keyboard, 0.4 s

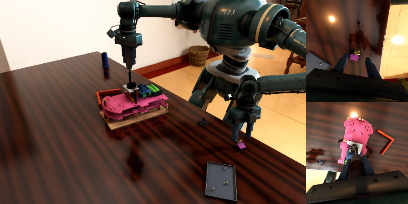R -103 378 982, 0 100 -1, -85 0 53, 31. L 342 585 727, 4 99 -11, 94 0 34, 52. Base. Camera 634, 0 51 86, 100 0 0

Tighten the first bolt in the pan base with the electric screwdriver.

R> f5 x31
